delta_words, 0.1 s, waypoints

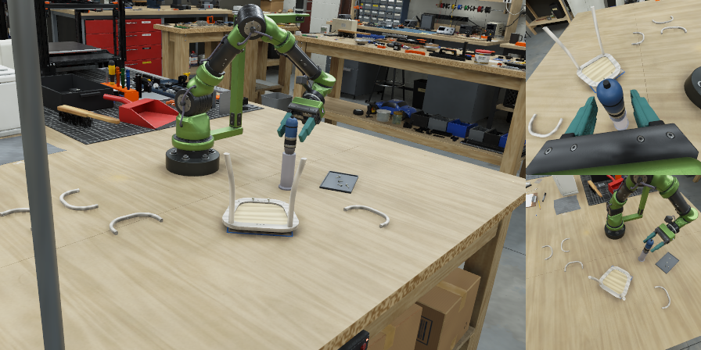R 110 429 1453, -44 56 -70, -84 0 54, 60. Camera 596, 2 36 93, 100 -6 0

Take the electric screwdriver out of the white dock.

R right 0 tipaway 1 close 40
